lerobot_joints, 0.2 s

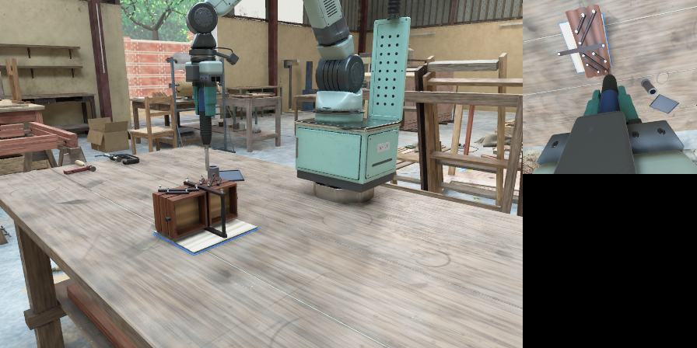R joints -3 24 -25 109 13 50 -29, 426 -155 294, 0 0 -100, 2 -100 0, 31. Camera 1030 668 389, -68 -69 -26, -71 70 -1
{"j1.pos": -3.5, "j2.pos": 24.3, "j3.pos": -24.9, "j4.pos": 108.8, "j5.pos": 13.0, "j6.pos": 49.6, "j7.pos": -29.3, "grip.pos": 33}

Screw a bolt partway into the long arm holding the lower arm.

{"j1.pos": -3.9, "j2.pos": 23.9, "j3.pos": -24.9, "j4.pos": 109.3, "j5.pos": 12.9, "j6.pos": 49.5, "j7.pos": -28.8, "grip.pos": 0}
